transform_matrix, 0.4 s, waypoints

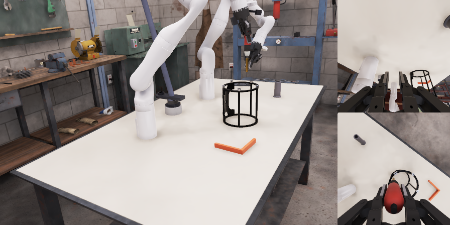R 409 102 417, 21 15 -97, 60 -80 0, 31. L 277 507 199, -19 -56 -81, 97 -25 -5, 23. Camera 917 -1345 588, -54 77 -34, 83 55 -8
right matrix: 0.772 0.600 0.209 0.409 0.581 -0.800 0.152 0.102 0.258 0.004 -0.966 0.417; gripper: 0.031
left matrix: 0.171 0.968 -0.185 0.277 0.789 -0.247 -0.562 0.507 -0.590 -0.050 -0.806 0.199; gripper: 0.023

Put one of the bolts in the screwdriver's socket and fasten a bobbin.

right gripper: 0.001
left matrix: -0.347 0.927 -0.139 0.249 0.869 0.262 -0.420 0.565 -0.353 -0.267 -0.897 0.172; gripper: 0.014
